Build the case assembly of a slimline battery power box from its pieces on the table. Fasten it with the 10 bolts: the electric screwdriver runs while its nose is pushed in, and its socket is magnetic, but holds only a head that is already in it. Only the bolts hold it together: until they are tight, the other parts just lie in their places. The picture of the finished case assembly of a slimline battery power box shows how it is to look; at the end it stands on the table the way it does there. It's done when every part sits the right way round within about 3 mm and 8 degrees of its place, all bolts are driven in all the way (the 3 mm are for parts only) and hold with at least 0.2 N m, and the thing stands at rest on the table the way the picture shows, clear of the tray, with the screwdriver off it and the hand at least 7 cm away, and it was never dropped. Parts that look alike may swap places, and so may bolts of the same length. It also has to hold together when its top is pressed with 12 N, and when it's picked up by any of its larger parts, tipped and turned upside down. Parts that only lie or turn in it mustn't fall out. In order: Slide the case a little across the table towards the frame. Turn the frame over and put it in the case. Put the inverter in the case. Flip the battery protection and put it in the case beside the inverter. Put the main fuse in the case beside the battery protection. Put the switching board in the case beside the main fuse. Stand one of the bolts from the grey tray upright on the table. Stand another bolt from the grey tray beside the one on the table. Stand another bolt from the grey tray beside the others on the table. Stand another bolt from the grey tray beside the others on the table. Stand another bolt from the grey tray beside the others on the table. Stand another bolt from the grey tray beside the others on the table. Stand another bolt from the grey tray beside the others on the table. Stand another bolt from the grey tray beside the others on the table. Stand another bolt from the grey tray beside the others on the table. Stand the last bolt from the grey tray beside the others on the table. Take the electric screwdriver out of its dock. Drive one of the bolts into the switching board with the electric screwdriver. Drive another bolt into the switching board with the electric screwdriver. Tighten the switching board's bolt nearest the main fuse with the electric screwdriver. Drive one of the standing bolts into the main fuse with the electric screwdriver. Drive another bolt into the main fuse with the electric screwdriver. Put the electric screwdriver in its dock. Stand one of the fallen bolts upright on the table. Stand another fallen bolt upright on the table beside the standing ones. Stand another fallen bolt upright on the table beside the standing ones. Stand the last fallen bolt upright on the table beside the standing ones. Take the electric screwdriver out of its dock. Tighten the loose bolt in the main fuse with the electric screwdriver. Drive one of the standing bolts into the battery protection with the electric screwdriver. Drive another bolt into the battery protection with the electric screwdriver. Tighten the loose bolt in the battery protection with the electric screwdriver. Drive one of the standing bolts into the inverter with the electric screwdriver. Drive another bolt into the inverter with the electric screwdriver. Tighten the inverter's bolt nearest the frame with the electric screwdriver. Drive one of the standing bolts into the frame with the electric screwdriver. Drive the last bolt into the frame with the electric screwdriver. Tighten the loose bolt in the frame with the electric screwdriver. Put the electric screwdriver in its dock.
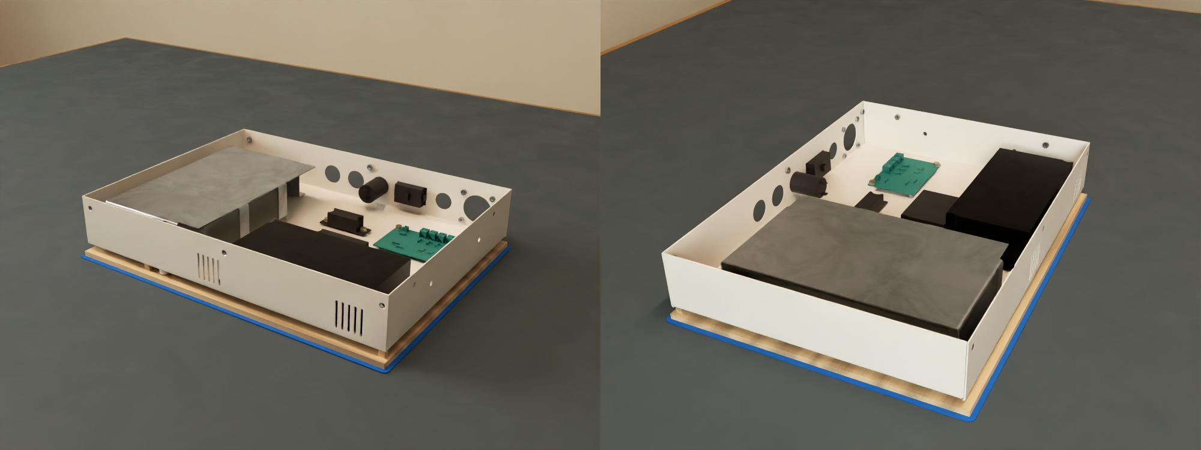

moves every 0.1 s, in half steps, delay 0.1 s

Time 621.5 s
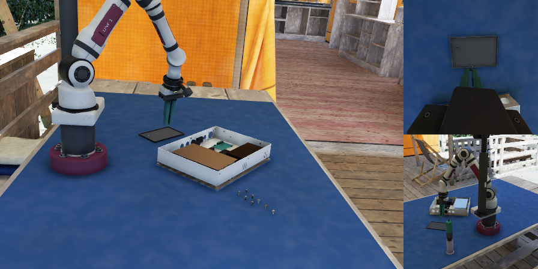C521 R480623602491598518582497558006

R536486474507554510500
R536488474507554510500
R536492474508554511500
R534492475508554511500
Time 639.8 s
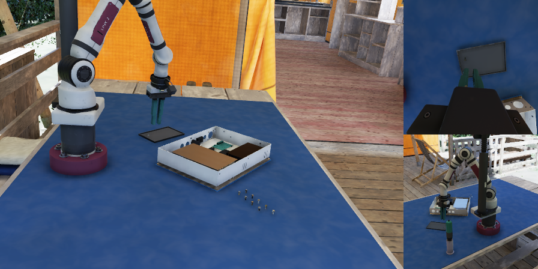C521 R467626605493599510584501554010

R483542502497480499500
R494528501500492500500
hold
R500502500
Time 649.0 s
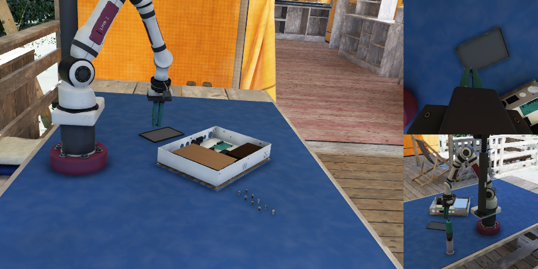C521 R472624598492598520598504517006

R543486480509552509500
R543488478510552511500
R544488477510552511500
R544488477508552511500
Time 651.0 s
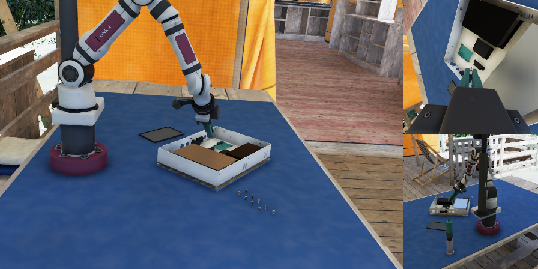C521 R517617564523577560479564426006

R538500448523548517500
R539500446523546517500
R537502442524546517500
R537504440524544517500
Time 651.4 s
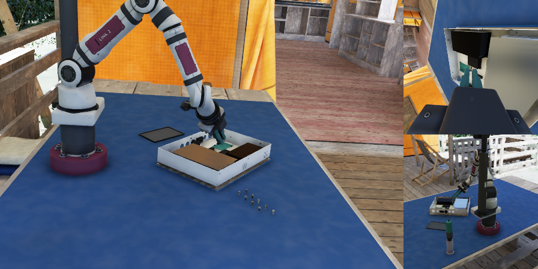C521 R526617553535570563447570451006

R536504439525544518500
R532504436527544517500
R531504434529544516500
R532506431529544516500
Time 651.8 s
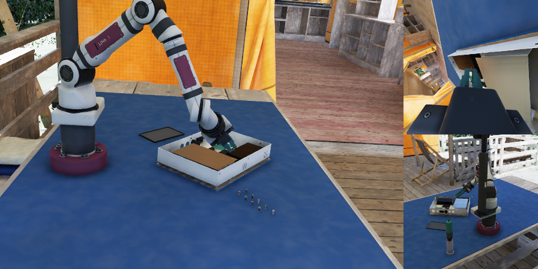C521 R533618539546562563427567487006

R530506428529542516500
R526506425531542516500
R526506424532542515500
R526508421534540514500
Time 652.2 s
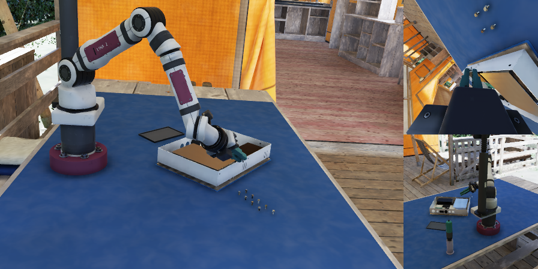C521 R540619521560553560421553532006

R525512419534540514500
R525514417536540513500
R524516413538538512500
R525522410538538512500
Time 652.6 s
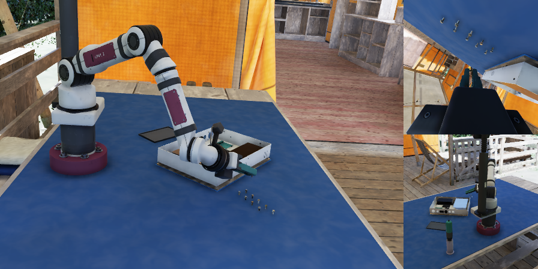C521 R545621506570545556429534562006

R526532407537536510500
R525540410534532509500
R521544433523524506500
R519546459513516502500
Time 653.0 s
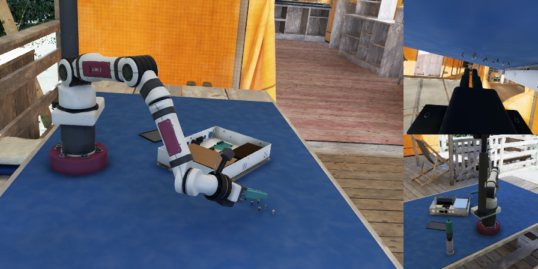C521 R550628486578537550444508582006

R512536480505510502500
R505524493
R503512501
hold
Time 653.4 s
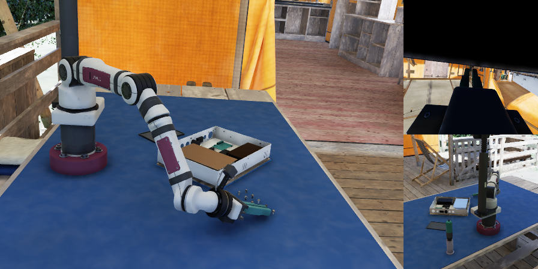C521 R553635482581536546449504586006

R501500502
hold
R500500500
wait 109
R500502500
hold
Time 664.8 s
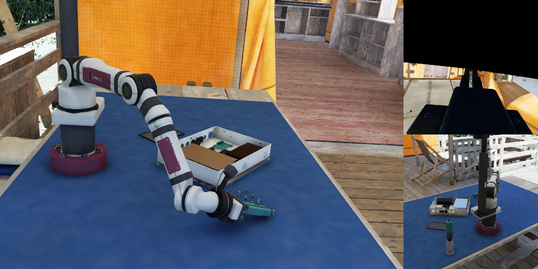C521 R553635482581536546449504586006

R502502499
hold
hold
hold
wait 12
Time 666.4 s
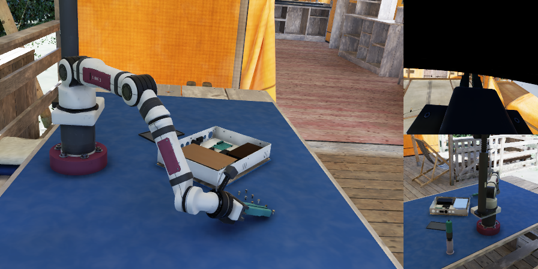C521 R553635482581536546449504586006

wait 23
R500502500500500500514
R500502500500500500505
hold
hold
R500500500500500500496
hold
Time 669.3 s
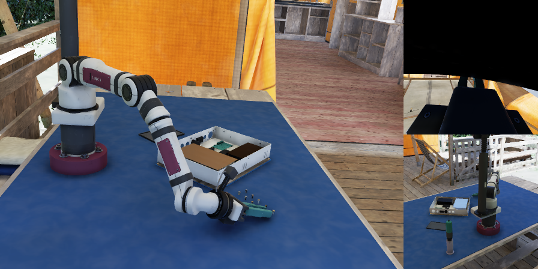C521 R553636482581536546449504586011

hold
R494496497500500500496
R490494494
R486492491
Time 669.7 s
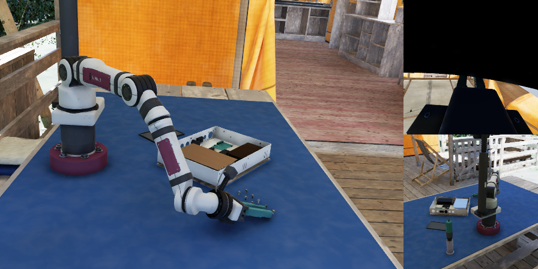C521 R552635482581536546449504586015

R483488493
R490474507501496502500
R501462529502490504540
R514454558505484504540
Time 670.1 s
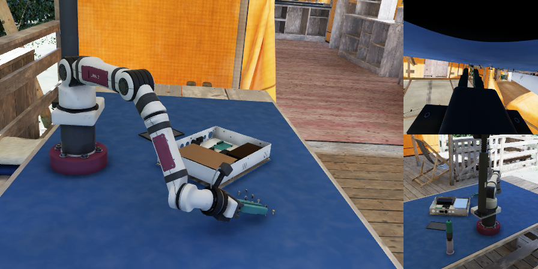C521 R550631482580536548447504585011

R522452581505478506540
R520454594506474508536
R516458600506474508500
R514462605506474511500
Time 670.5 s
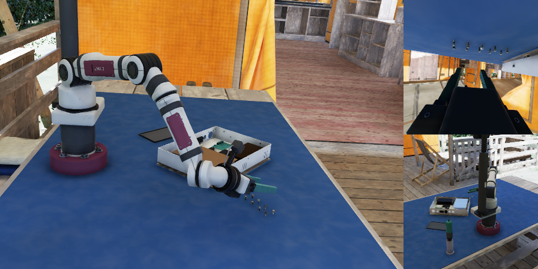C521 R553622497571538559436499577053

R511466607506472511500
R505470605506472511500
R498470605504472512500
R494472605504472512500
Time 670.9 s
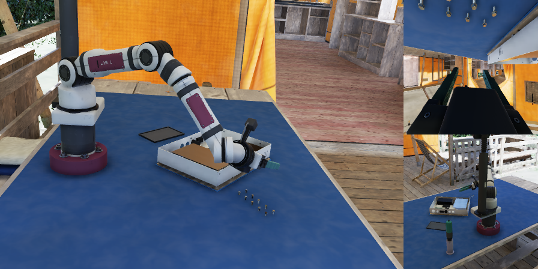C521 R555614520555541573423491563060

R489474605504472512500
R486476607502472512500
R481476607500472513500
R477476607498472514500
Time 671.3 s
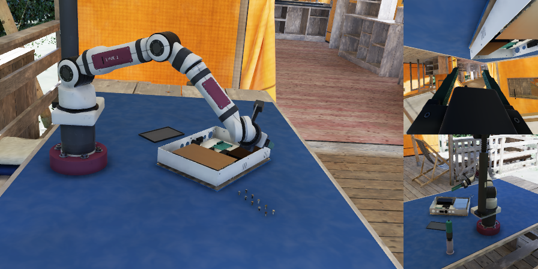C521 R553609543535544583413482546060

R472476607498472514500
R466478603497472515500
R462478601497472515500
R457482599495472516500
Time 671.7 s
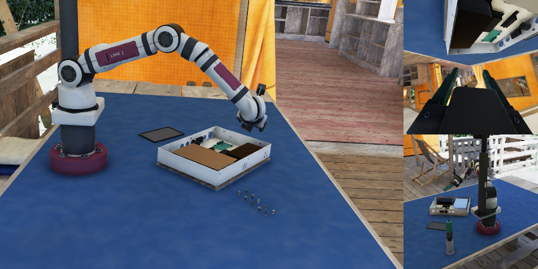C521 R547604566512549586408473529060

R452484597492470515500
R447484593492470515500
R443484589492472515500
R437482587490472514500
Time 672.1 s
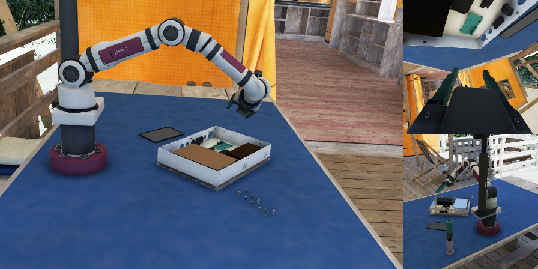C521 R536600586488554583408463511060

R433482584487472514500
R429482580485472515500
R425482577484470513500
R423484576481470512500
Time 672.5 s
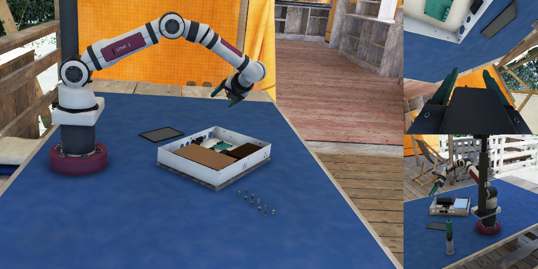C521 R522596604466560573411454497060

R420488571481472512500
R414488565480472510500
R409486563477472508500
R406486558476472506500
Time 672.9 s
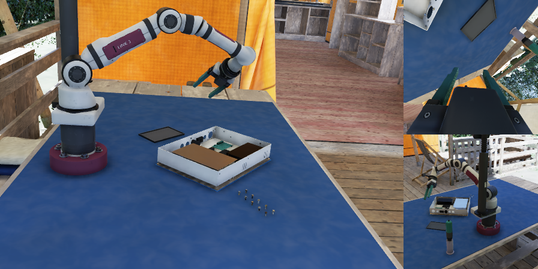C521 R505593620448566554417446486060

R403486553475472504500
R403484548474474502500
R403482544473474500500
R402484537471474497500
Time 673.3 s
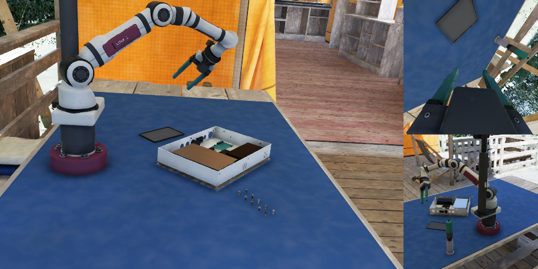C521 R484590631438573529422441481060

R400484534472474494500
R398484529473474492500
R398486524473476487500
R399486519474476484500
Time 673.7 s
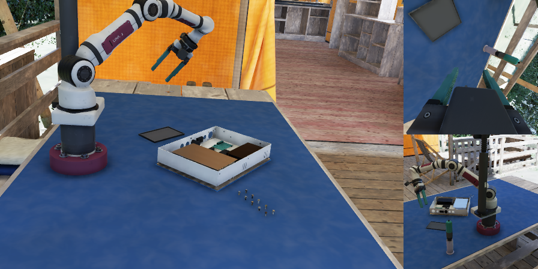C521 R463586639439579500422441478060

R401482513475476482500
R402480511475478477500
R402482506478478475500
R401484500482480473500
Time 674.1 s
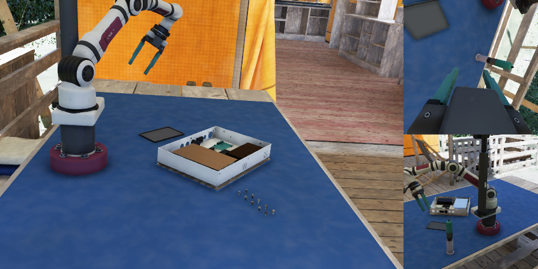C521 R441583642455585474418449475060

R400484498484482470500
R402486495487482466500
R405488491491482466500
R406492488498482465500
